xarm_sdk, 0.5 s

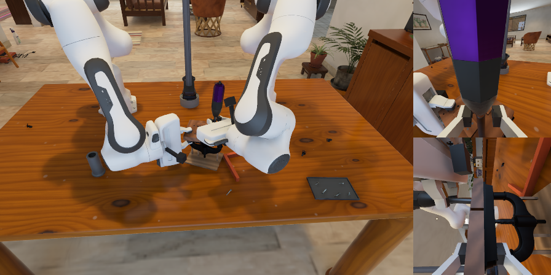R 445 -8 133, -40 92 0, 0 0 -100, 34. L 453 86 202, -87 -49 -10, -48 87 -10, 26. Camera 1118 3 669, -78 6 -63, 7 100 1
right.set_servo_cartesian([444.7, -7.5, 132.7, -90.1, -0.2, 23.4])
right.set_gripper_position(357)
left.set_servo_cartesian([453.3, 85.7, 201.7, -136.6, -81.9, 165.7])
left.set_gripper_position(274)

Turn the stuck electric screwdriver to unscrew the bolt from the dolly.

right.set_servo_cartesian([445.9, -9.9, 132.8, -90.3, -0.2, 23.2])
right.set_gripper_position(0)
left.set_servo_cartesian([453.4, 84.6, 201.3, -139.5, -81.6, 162.1])
left.set_gripper_position(0)
